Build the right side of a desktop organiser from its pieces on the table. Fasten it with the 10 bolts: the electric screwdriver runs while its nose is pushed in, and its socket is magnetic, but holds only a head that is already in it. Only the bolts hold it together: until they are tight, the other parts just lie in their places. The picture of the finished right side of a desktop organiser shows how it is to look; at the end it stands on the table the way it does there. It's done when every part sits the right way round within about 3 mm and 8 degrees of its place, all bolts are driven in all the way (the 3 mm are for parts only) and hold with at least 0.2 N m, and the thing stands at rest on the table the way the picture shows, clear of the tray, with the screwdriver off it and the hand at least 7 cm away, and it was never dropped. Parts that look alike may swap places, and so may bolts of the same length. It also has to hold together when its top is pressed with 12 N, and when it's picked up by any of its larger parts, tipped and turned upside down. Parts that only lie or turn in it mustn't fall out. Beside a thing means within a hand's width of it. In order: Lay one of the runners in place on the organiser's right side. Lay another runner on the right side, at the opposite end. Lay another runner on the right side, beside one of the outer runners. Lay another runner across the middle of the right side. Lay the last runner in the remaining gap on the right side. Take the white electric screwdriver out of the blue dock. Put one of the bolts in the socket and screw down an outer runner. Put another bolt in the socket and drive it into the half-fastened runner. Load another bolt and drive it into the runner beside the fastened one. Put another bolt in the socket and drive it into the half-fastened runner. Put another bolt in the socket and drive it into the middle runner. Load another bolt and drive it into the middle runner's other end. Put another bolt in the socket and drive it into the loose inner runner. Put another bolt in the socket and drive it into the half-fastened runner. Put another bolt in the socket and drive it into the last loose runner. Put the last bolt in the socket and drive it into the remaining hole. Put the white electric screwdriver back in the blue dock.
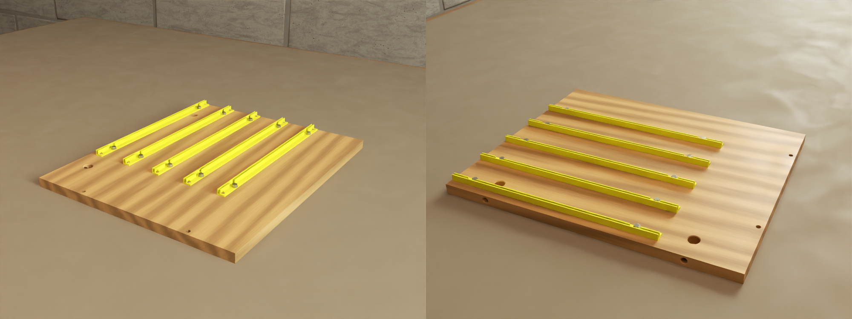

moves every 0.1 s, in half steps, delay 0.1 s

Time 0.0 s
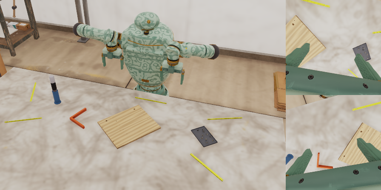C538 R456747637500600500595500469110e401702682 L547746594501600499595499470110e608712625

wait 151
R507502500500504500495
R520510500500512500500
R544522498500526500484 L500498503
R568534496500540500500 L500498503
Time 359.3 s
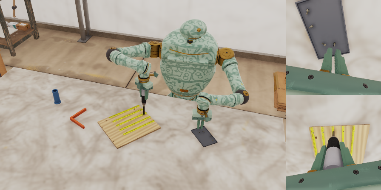C538 R505776594501600500569500427031e456729647 L590806557500600499400500508008e654769587

hold
hold
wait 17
L502502501
L502512501
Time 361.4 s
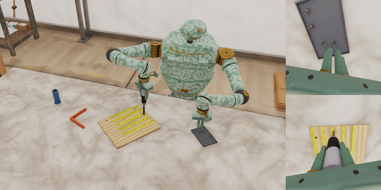C538 R505776594500600500569500427031e456729647 L590806557500600499400500508008e654769587

L500522500500502503500
L499528502
L499526502e494528511
L499520502
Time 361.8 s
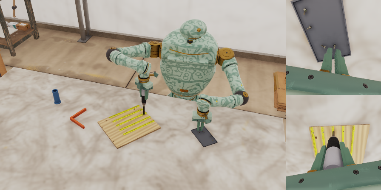C538 R505776594500600500569500427031e456729647 L590810557499600499400499509008e654772588

L499514502
L500506500
L500504500
hold
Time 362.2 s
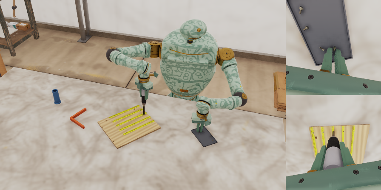C538 R505776594500600500569500427031e456729647 L590813557499600499400499509008e653775589

hold
L500502500500500500492
hold
hold
hold
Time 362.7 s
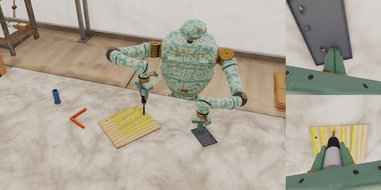C538 R505776594500600500569500427031e456729647 L590813557499600499400499509001e653775589

hold
hold
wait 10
L500494500
L501478498
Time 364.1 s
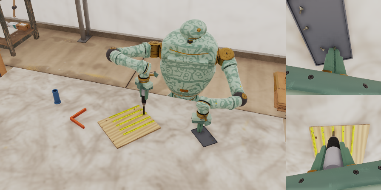C538 R505776594500600500569500427031e456729647 L590813557499600499400499509002e653775589

L500458500500498500500
L496438502500494500500
L486440505504478501500
L472458507508454506500
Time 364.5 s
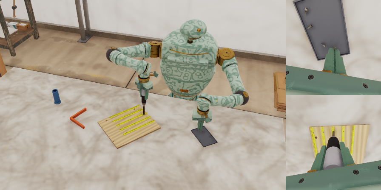C538 R505776594500600500568500427031e456729647 L589805557499600499400499507002e654770587

L461480508511434508500
L452492511514418508500
L447498510516412505500e472488494
L446500512519412504500
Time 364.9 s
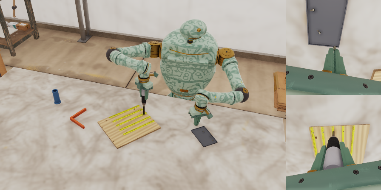C538 R505776594500600500569500427031e456729647 L581800559492600506411496456002e649762583

L448500513519412504500
L448500513520410503500
L446500512524410501500
L445500514527412498500
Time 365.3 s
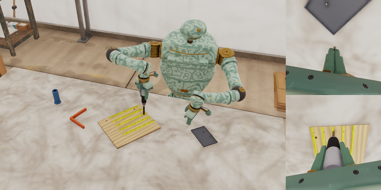C538 R505776594500600500568500427031e456729647 L570800562484598513455504411002e643759582

L446500512528414496500
L449498512528414496500
L449500512532414494500
L447500510533414492500
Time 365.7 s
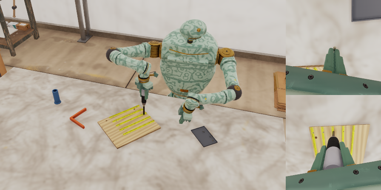C538 R505776594500600500568500427031e456729647 L559800564476595520517525405002e637756582

L446498512536416489500
L449498512537418488500
L448498513540418487500
L446498512540420487500
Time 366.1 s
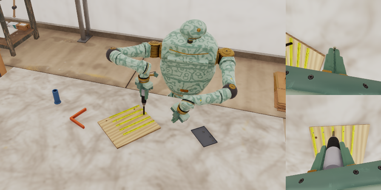C538 R505776594501600500568500427031e456729647 L548800567469591529569542441002e629754582

L446498512542422484500
L449498512545422484500
L449498512546422482500
L447498510548424479500
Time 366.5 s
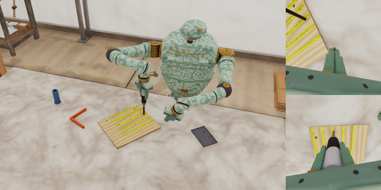C538 R505776594501600500569500427031e456729647 L538800569462585535590543494002e623753583

L446498512550426477500
L446498512550428477500
L453504510544438478500e457514518
L464512508536454482500
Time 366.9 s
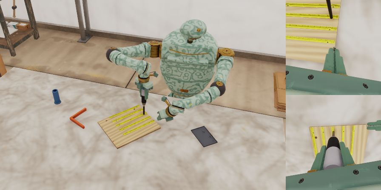C538 R505776594501600500568500427031e456729647 L527800572454578542582519554002e614753586

L478526506524470488500
L490534503
L497536500
L500530500
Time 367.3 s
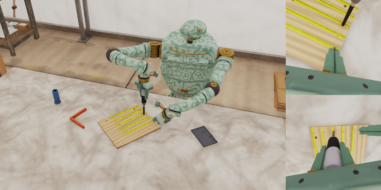C538 R505776594501600500569500427031e456729647 L521804573451575545567499574002e607756590

L500522500
L500514500500498500500
L500508500
L502508501
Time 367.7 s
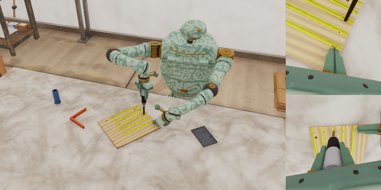C538 R505776594500600500569500427031e456729647 L521809573451574545567500574002e606759591

hold
hold
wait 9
R500504500
R500500500
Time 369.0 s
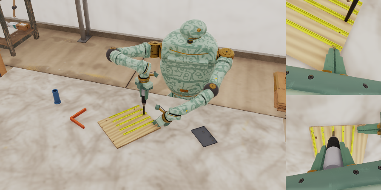C538 R505776594500600500569500427031e456729647 L521809573450574545567500575002e607759591

R500496500
R500494500
R500492500
R502484501
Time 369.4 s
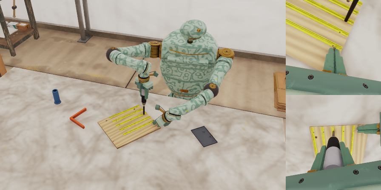C538 R505775594501600501569500427031e456729647 L521809573450574545567500575002e607759591

R500472503
R501458498
R506444495 L502504501
R517432488 L502494501
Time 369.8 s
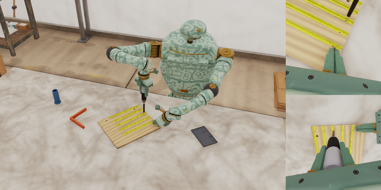C538 R506769594501600501569500427031e457726647 L521809573450574545567500575002e607759591

R531426476 L502478501
R541422466 L505458504504496508500
R548420463 L514444505514486525500
R549422462499500502500 L522438511524476541500
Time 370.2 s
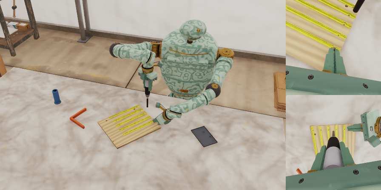C538 R512753588501600501569500427031e463717641 L522804573447572545565501576002e609758589

R548424459 L531430516534470555500
R546434462 L532426517537470558500
R544454471 L527430518533474552500
R537478478 L514444515526480539500
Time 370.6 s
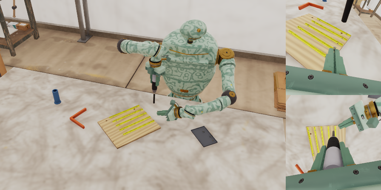C538 R522739580500600501569501427031e476706634 L527789576417537543547503588002e634769586

R525496486 L499466512514490521500
R516504492 L494484508
R507502498500498500500 L494494505500500503500
hold
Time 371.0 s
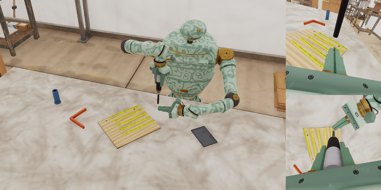C538 R527738577500600501569501428031e482704630 L527783578411521540541501591002e641776589

hold
hold
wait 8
R502504504
R505514506
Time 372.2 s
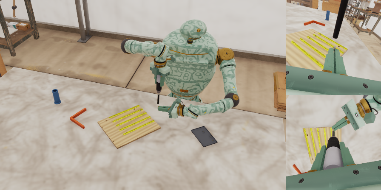C538 R527738577500600501569501428031e482704630 L527783578411521540541501591002e641776589

R507520508
R505518506
R502514504
R500508503 L502498501
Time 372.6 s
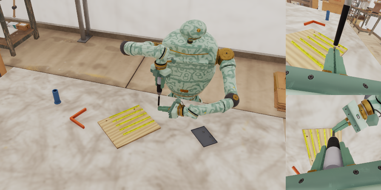C538 R528743578500600501569501428031e480707629 L527783578411521540541501591002e641776589

R500504500
R502502501
hold
hold
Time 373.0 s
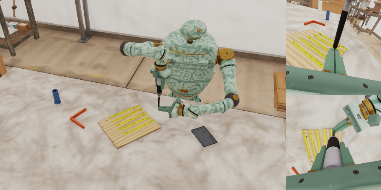C538 R528744578500600501569501428031e480708629 L528783578411521540541501591002e641776589

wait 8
R499498502500512500500e498510496
R499498502500552500500
R500500500500592500500
R502498501500610500500
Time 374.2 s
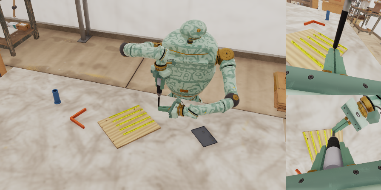C538 R528744578500600501557501418031e480710628 L527783578411521540541501591002e641776589

R500498503500602500500
R500498503500552500500
R500498503500514500500
R500498503502538501500
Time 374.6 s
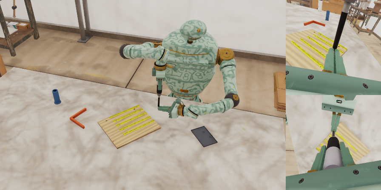C538 R528744578501600501498501400031e479712627 L527783578411521540541501591001e641776589

R500496503502586501500e502516491
R499496502502610501500 Le500494500
R500498500500602500500
R502494504500552500500
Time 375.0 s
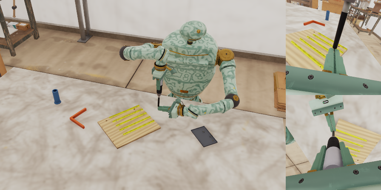C538 R528745578500600501450501413031e479715626 L527784578411521540541501591001e641777588

R501502506502502501500
hold
L500498500
R502496504
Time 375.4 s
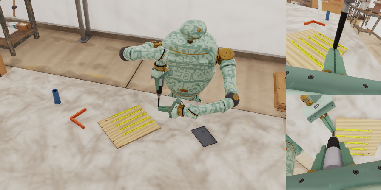C538 R528745578500600500435501424031e479715626 L527784578411521540541501591002e641776589

R502494504502498501500
R502496501
hold
hold
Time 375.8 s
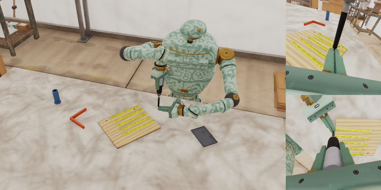C538 R528744578500600501435501424031e480715626 L527783578411521540541501591002e641776589

hold
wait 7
L502498501500500500514
L502498501500500500511
hold
